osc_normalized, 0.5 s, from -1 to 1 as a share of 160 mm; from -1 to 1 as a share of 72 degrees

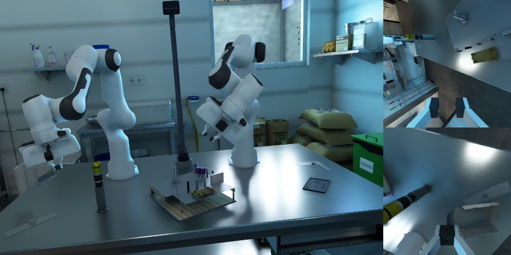R 522 -525 231, 1 19 -98, 26 -95 -18, 1. L 571 77 316, -1 -69 -72, -1 72 -69, 24. Camera 1630 -83 572, -98 9 -20, 10 99 -6

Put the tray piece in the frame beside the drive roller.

[0.197, 0.629, 0.209, 0.094, -0.057, 0.203, 1.00, 0.006, -0.020, 0.000, -0.006, 0.000, 0.000, 0.40]
